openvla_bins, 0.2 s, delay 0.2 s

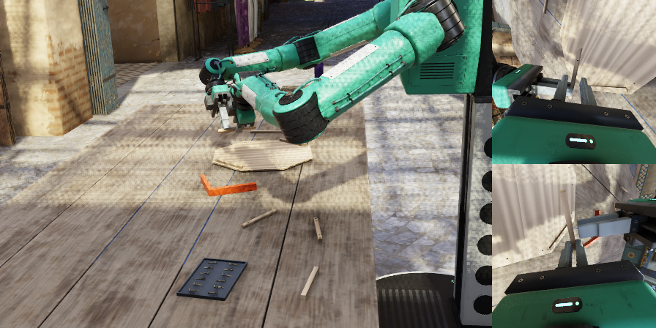R -61 -111 1888, 23 87 -43, 16 -47 -87, 9. L -24 -119 1870, -16 47 87, 22 87 -44, 24. Base. Camera 589, -5 -95 -31

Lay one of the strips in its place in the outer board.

128 128 128 128 128 128 0 128 130 131 128 128 128 57 128 128 128
